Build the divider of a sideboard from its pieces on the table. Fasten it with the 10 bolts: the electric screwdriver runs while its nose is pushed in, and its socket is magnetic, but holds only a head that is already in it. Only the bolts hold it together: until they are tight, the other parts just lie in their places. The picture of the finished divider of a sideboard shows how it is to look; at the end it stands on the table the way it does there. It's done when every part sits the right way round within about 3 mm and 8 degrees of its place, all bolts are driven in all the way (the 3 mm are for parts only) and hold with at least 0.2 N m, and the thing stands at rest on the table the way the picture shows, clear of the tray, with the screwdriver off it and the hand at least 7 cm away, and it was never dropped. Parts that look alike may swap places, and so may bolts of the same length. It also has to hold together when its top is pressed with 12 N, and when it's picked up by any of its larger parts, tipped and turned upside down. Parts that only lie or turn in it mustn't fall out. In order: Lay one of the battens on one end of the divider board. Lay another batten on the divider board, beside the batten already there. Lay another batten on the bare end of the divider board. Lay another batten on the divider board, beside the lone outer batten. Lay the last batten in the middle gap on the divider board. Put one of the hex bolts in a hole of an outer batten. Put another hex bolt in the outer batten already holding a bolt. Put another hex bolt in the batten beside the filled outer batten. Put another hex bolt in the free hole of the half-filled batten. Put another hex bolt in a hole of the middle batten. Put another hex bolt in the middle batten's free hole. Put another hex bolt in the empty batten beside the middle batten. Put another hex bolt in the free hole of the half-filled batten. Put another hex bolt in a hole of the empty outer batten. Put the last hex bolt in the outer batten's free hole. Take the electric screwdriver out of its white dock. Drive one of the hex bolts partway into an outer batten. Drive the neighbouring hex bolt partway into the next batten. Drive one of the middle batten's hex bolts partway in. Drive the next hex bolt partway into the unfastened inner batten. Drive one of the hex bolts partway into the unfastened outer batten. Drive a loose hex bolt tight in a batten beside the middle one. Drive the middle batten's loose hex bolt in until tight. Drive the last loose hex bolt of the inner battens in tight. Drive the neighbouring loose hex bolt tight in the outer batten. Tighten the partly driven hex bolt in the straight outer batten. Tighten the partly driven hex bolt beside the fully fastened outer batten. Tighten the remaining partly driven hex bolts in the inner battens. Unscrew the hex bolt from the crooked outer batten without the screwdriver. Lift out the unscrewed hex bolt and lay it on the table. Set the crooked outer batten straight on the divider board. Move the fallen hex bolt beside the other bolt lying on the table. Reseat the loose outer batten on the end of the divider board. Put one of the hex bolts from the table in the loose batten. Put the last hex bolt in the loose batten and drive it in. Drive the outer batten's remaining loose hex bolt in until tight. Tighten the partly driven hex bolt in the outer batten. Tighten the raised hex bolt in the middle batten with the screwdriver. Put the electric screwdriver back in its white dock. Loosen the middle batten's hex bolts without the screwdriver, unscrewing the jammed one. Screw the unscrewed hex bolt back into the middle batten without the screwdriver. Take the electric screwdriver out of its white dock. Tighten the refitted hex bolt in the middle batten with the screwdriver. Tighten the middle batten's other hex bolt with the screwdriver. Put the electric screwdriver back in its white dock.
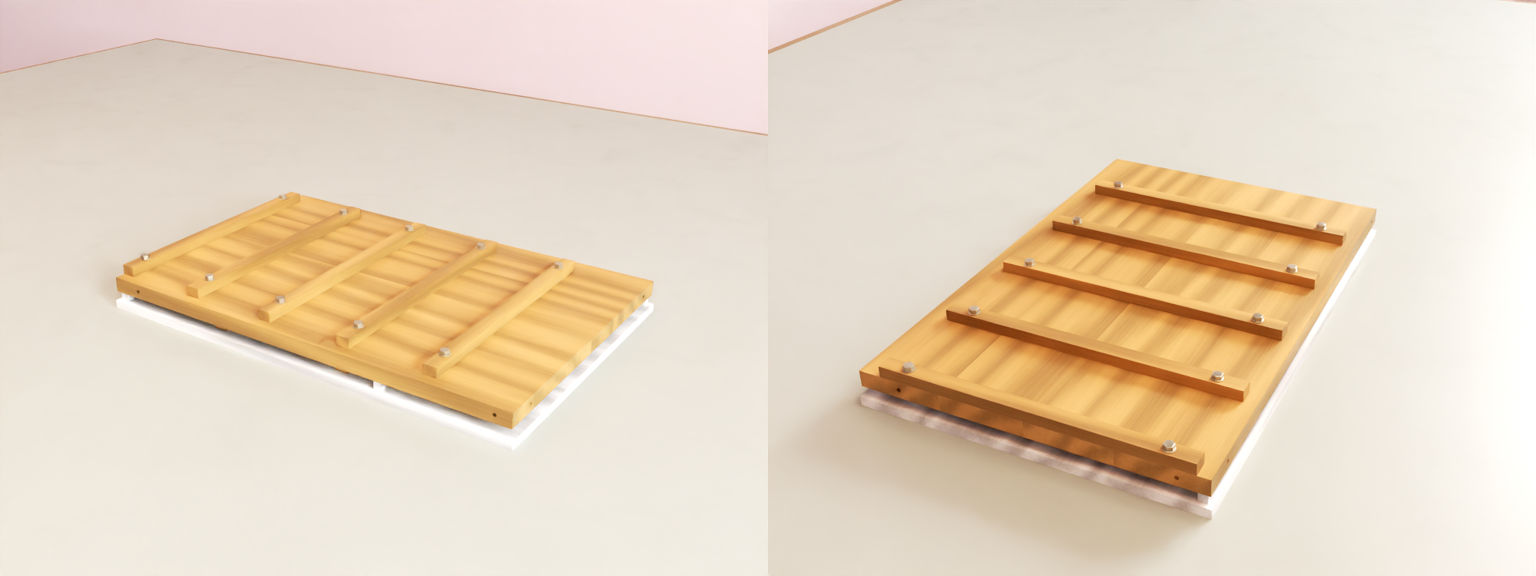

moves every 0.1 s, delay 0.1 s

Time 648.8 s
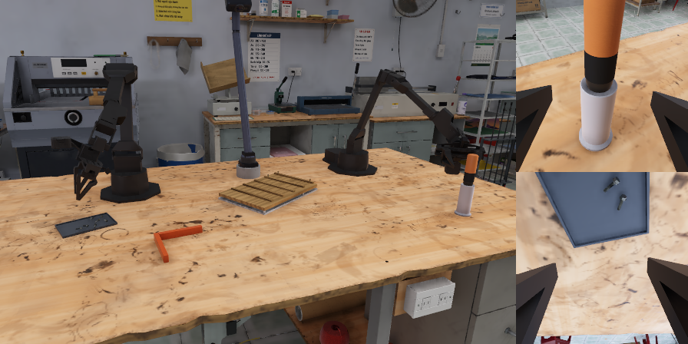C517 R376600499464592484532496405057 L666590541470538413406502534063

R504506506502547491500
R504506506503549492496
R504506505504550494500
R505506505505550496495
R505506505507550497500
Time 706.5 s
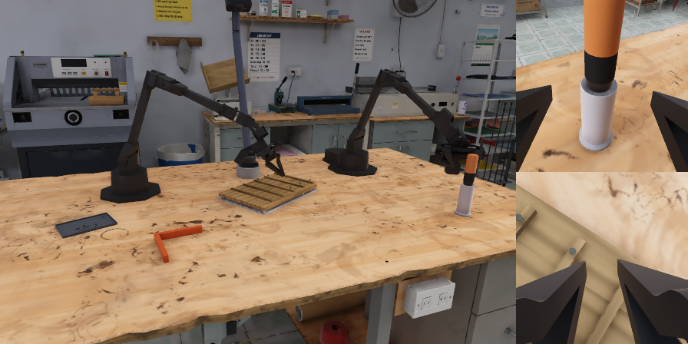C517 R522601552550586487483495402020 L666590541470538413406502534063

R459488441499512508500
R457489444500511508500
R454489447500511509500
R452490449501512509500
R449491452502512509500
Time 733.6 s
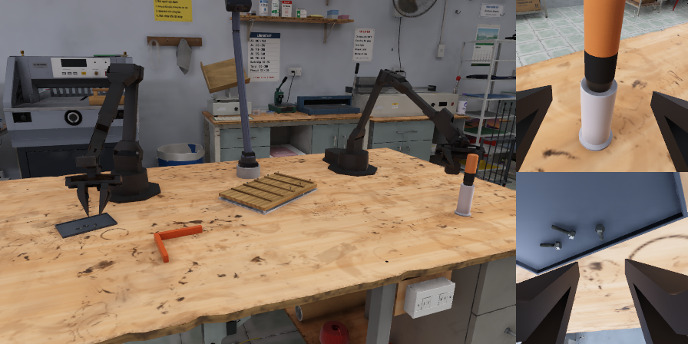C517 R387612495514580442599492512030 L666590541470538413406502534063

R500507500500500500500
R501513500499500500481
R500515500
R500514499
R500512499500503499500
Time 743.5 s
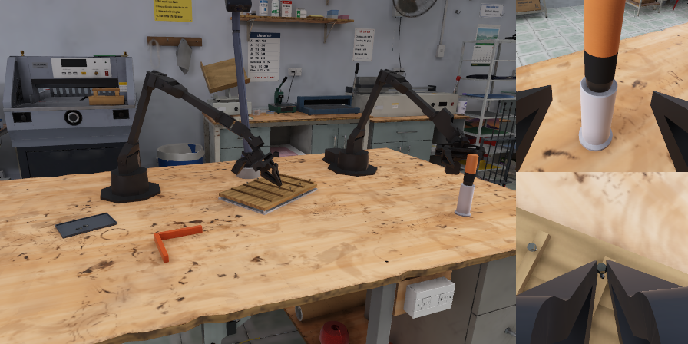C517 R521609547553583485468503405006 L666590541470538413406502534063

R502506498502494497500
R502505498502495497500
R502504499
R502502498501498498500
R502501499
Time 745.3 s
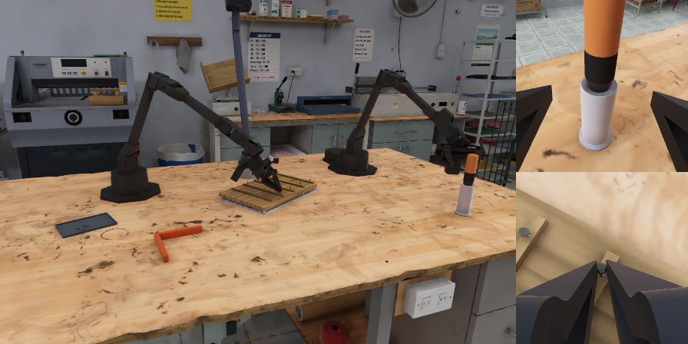C517 R521613547556583492477506403006 L666590541470538413406502534063

hold
R504489498
R501483498
R498475499499500497500
R494464500499500497506
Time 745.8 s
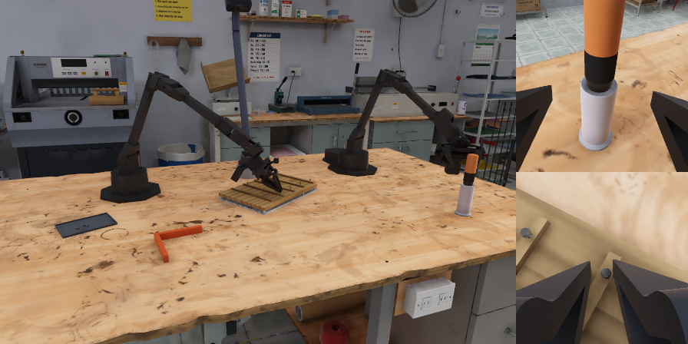C517 R521613547556583493478506403014 L666590541470538413406502534063

R489453496498500497500
R484447490497499498506
R478454477494499500500
R471466460491499503500
R465480447488499506500
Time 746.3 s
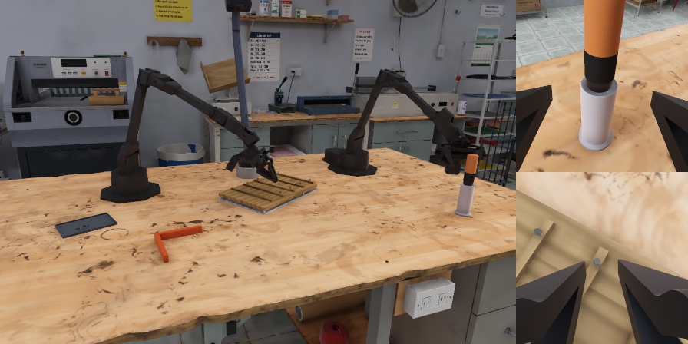C517 R516603546555583491479504402021 L666590541470538413406502534063

R460488441487499508500
R457492441487499510505
R454493444488499510500
R451493447488498511500
R449492449489498511500
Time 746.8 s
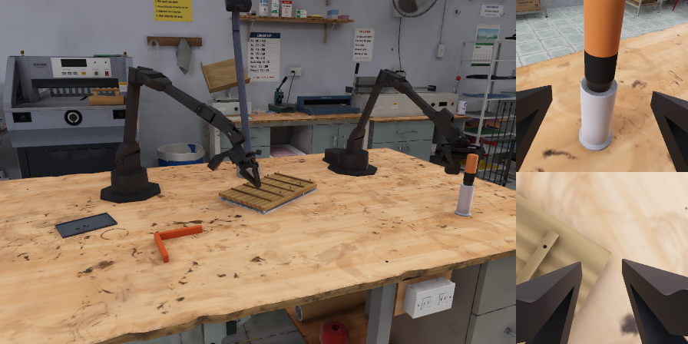C517 R501602524543588479482486403026 L666590541470538413406502534063

R446492451490499512500
R444492453490499513500
R442494456491499514503
R440494458492499515500
R438495461493499515500
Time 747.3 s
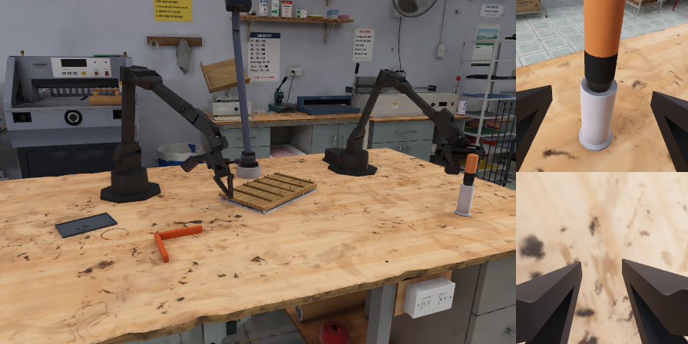C517 R479604505525592469490471405026 L666590541470538413406502534063

R435495464495499515497
R433496468496499515500
R432496472497499516500
R431497476497499516500
R430497480499499517500
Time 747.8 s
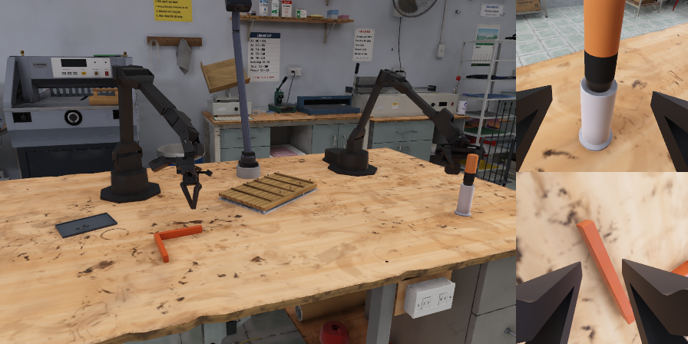C517 R453606491504594465500465406026 L666590541470538413406502534063

R429497483500500517500
R428497486501500517505
R428498491502500517500
R427498495504500517500
R427498500506500517500
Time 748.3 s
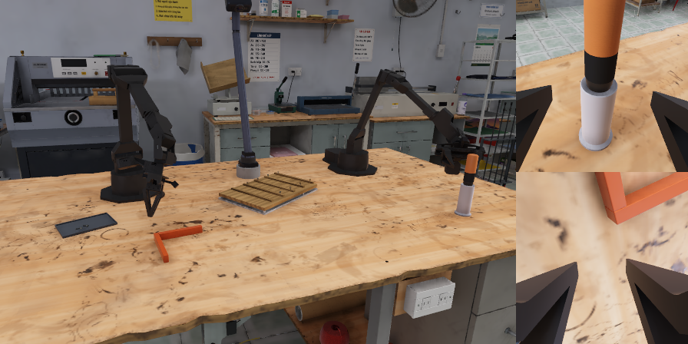C517 R425609485481593467510469406031 L666590541470538413406502534063

R426497503507501517500
R426497508508501517500
R427498513509501517500
R430500517511501516500
R435504521513501515500
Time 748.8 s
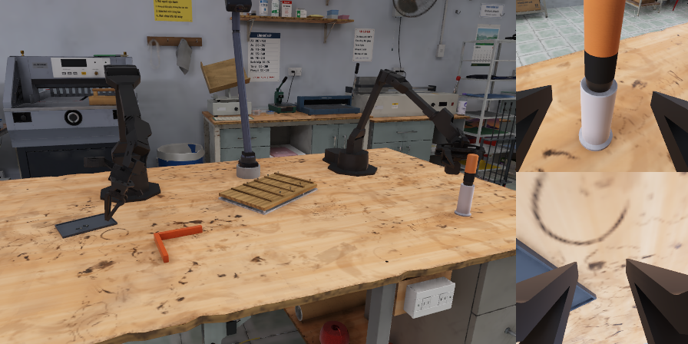C517 R393611488456588481516486402031 L666590541470538413406502534063

R448504519512501512500
R463503515509501508500
R479502509
hold
hold
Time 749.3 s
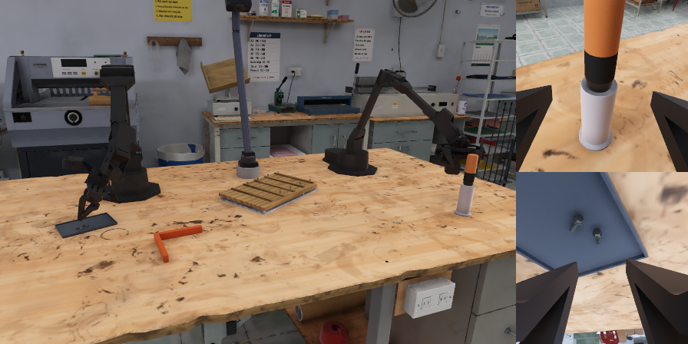C517 R377613494446584492516501401031 L666590541470538413406502534063

hold
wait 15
R499499500500500501492
R499502499
R500506498500499501481
R501512498499499501500
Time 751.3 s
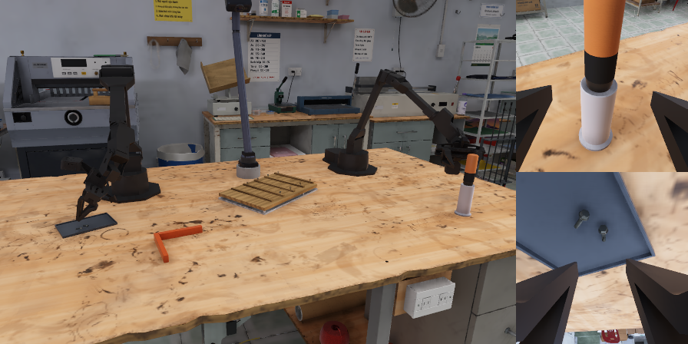C517 R376614494445583493515502401031 L666590541470538413406502534063

R501516497
R501516498
R501513498
R500509499
R501506499
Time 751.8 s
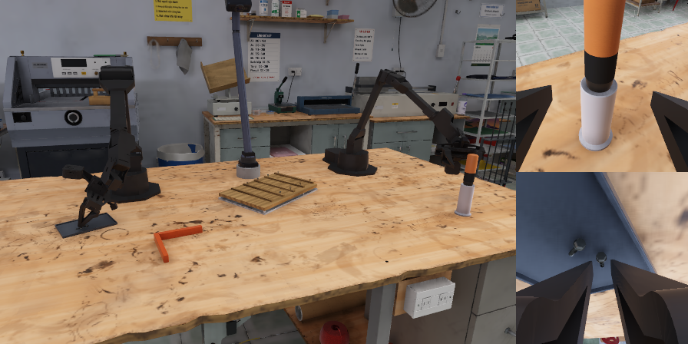C517 R376619494444583493516502401012 L666590541470538413406502534063

hold
R501501499499500500500
R501499499
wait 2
R501499499499499499488
hold
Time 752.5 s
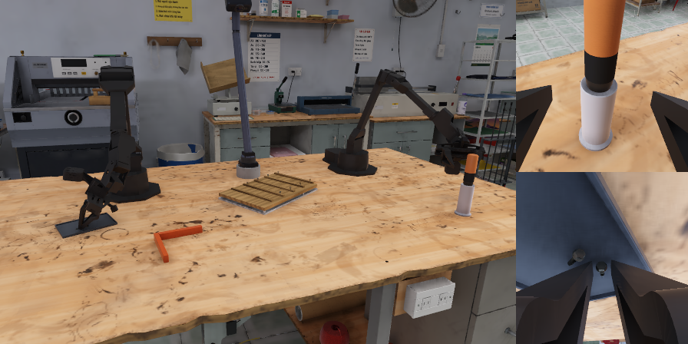C517 R376621494444583492515501401011 L666590541470538413406502534063

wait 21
R501497498
R501492496498500500500
R502485494497500499500
R503477493
R510470491496499497500
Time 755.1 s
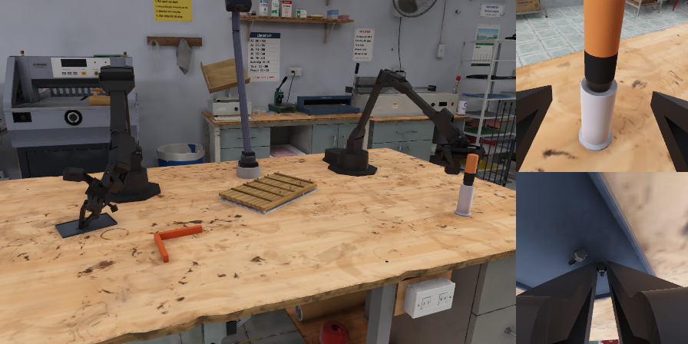C517 R376620494445583493516502401006 L666590541470538413406502534063

R522469489495498493500
R539473488494497488500
R555478487493495483500
R567482488493494480500
R574484491494494478500
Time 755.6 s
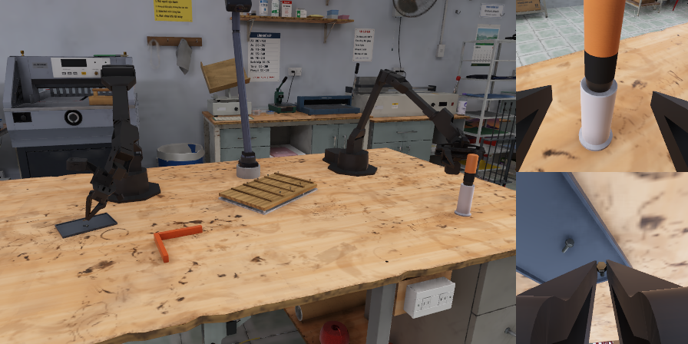C517 R385613492453588489519498402006 L666590541470538413406502534063

R577485495494494477500
R577484500496493476500
R576483505497493476500
R575483510498493477500
R574482514499493477500
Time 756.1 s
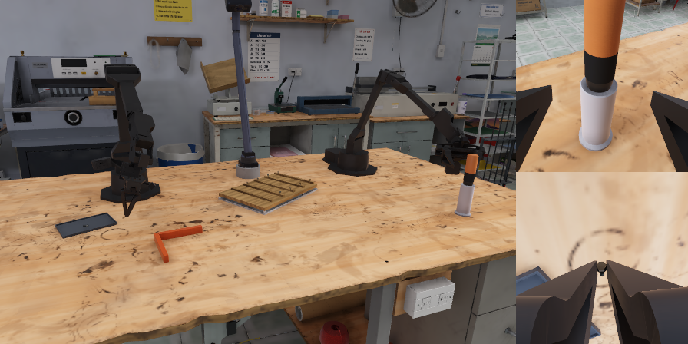C517 R413611493481597485525490404006 L666590541470538413406502534063

R573482519500493477500
R571482524501493478500
R568484529503494479500
R565485534504493480500
R562484538505493480500
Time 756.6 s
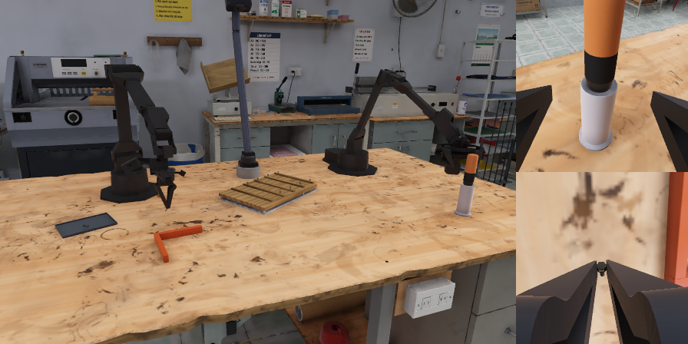C517 R440608503509599489531487406006 L666590541470538413406502534063

R560483542505493480500
R557482546506493481500
R553483549507493482500
R549484553509494483500
R545484556509494484500
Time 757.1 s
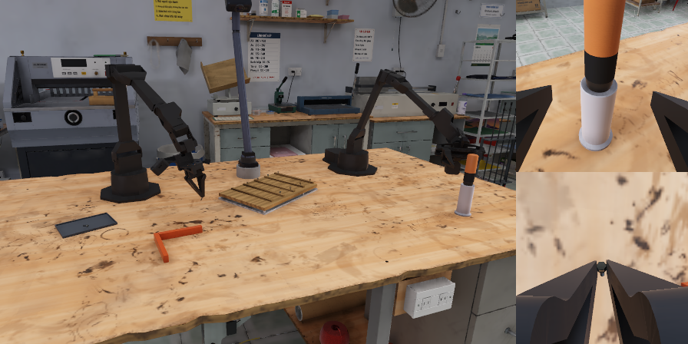C517 R463605520533595502538489408006 L666590541470538413406502534063

R541484560510494484500
R537484562510494485500
R532484563511494486500
R527487561511495488500
R522494555510497491500
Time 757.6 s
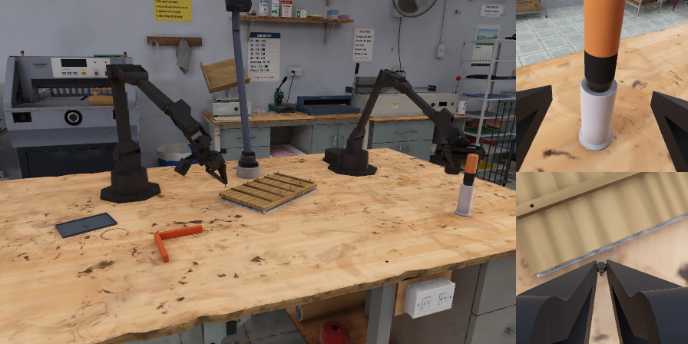C517 R478602544548586519544496411006 L666590541470538413406502534063

R516501544508500494500
R510508528505503496500
R505513514503505498500
R503511505501505499500
R502507501
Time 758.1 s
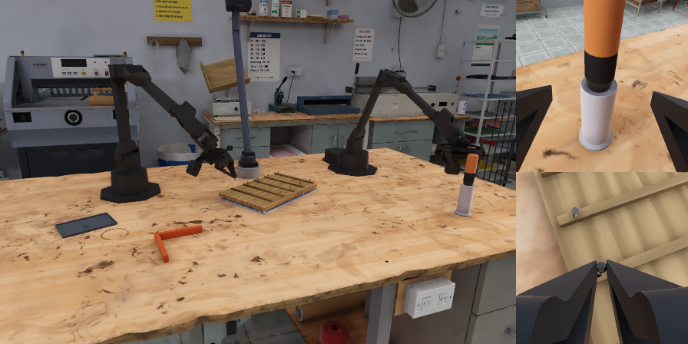C517 R484604561554579529545501411006 L666590541470538413406502534063

hold
hold
hold
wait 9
R501500500500501500500
R501502500501502500500
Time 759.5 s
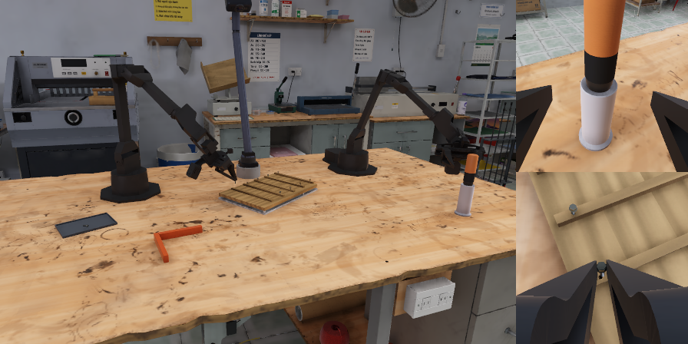C517 R484606561555579527543502410006 L666590541470538413406502534063

R501505501502503500500
R500508501502504501500
R500509500502504501500
R500508500501504500500
R501507500
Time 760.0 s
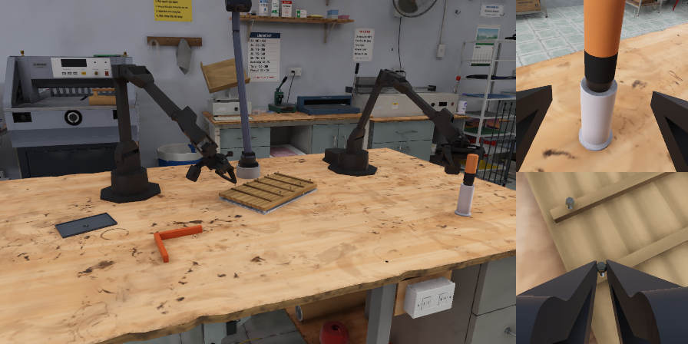C517 R484609561554579527539505408006 L666590541470538413406502534063

R501505500500502499500
R502504500500502500500
R504501500500502499500
R505500500
R505499499
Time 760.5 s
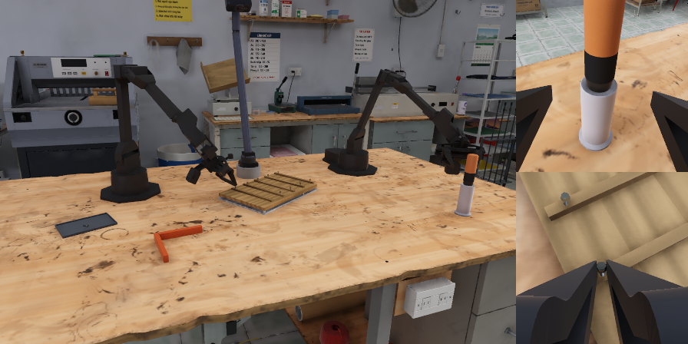C517 R484611561555579526536505407006 L666590541470538413406502534063

R505498499
hold
hold
hold
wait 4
R505495499499500498514
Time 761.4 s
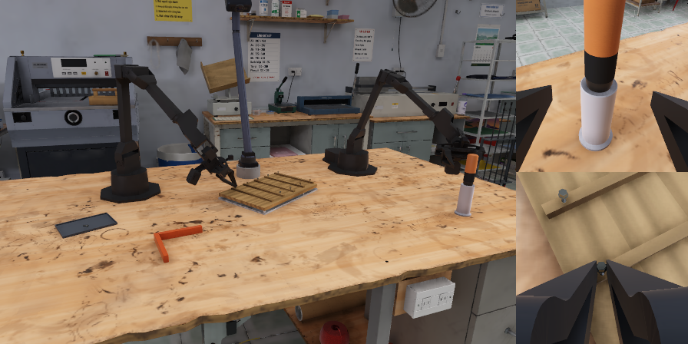C517 R484612561555579526536505407006 L666590541470538413406502534063

R505495499499500498508
hold
R505495500
hold
R504492499
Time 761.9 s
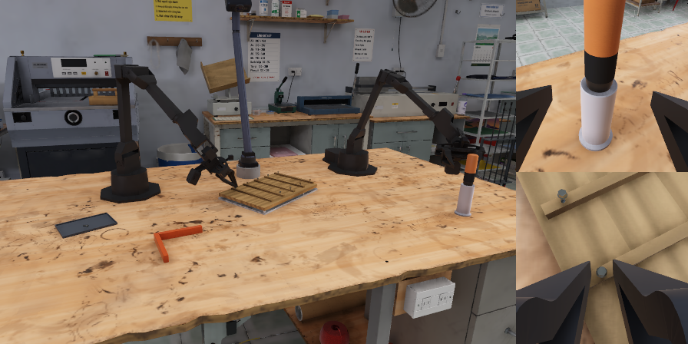C517 R484612561555579525536505407014 L666590541470538413406502534063

R503487498500500497500
R500478497500500497505
R497467495500500496506
R493458489499501497500
R489454482498501499500
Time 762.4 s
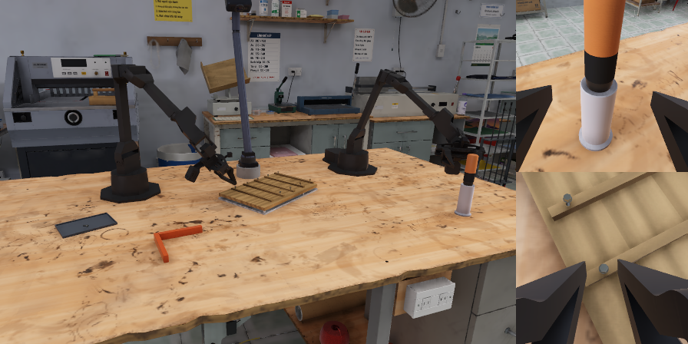C517 R483608561555579526536506407020 L666590541470538413406502534063

R485462468497503502500
R482478453495505506500
R478491442494508509500
R474498436494510511503
R470500436494511512500
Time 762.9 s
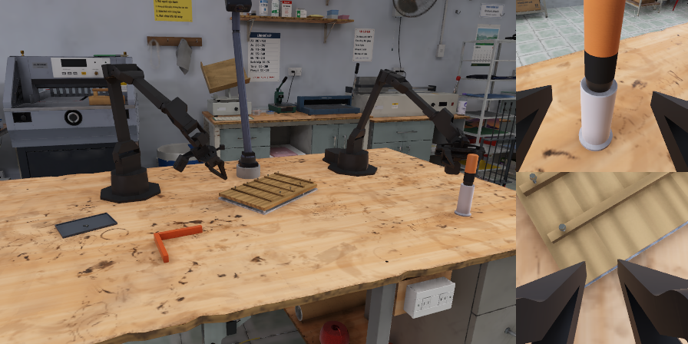C517 R475600546549585520529506404020 L666590541470538413406502534063

R467503437495511514500
R462503439495511515500
R458504441495511516500
R453504444496511516500
R450504446497511517505
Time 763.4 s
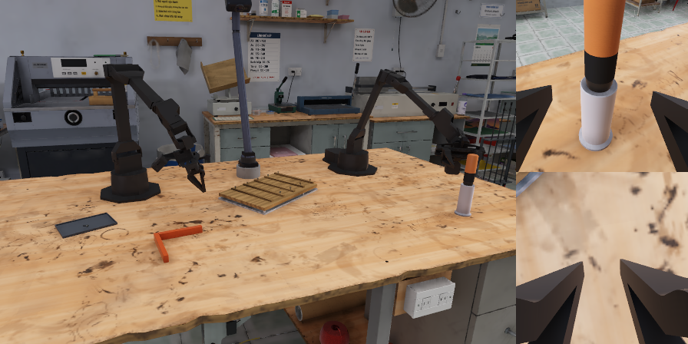C517 R458603521530595507510505401023 L666590541470538413406502534063

R446504450497511518500
R443505454498511519500
R440505459498512520500
R438504464499512520500
R435504468500512521500
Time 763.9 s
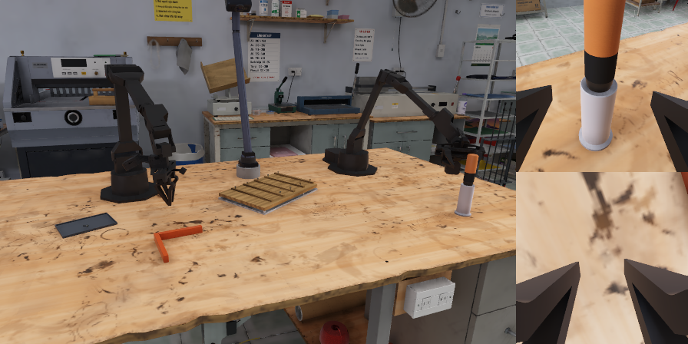C517 R437607505507600504495504400028 L666590541470538413406502534063

R433504472501512522500
R430504476502512523500
R429504481503512523504
R427504489505512524500
R426504496506512524500
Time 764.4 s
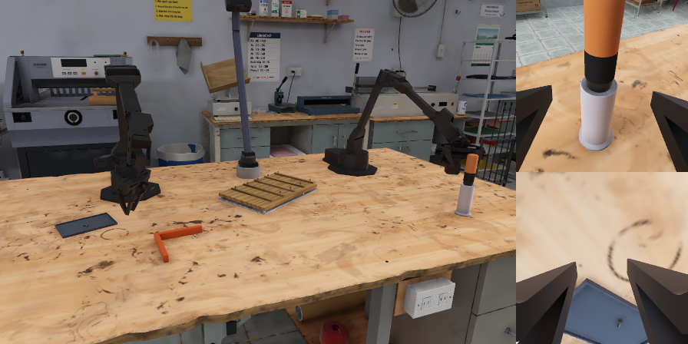C517 R410610497477597509477504403032 L666590541470538413406502534063

R429503501507511524500
R434503504508510523500
R447502506507507518500
R463501506505505513503
R479499504
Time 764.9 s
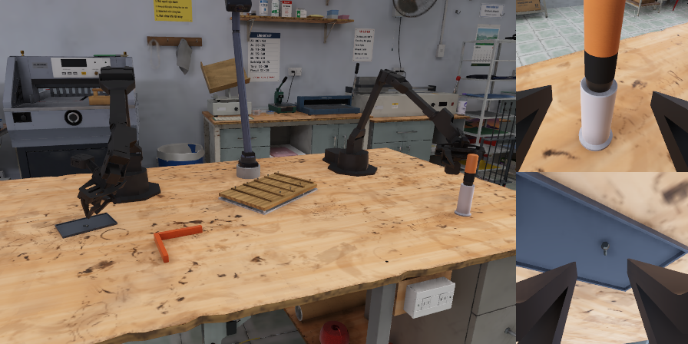C517 R384612498452585523462504408033 L666590541470538413406502534063

R490499502501501504495
hold
hold
hold
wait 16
R498498501500501501493
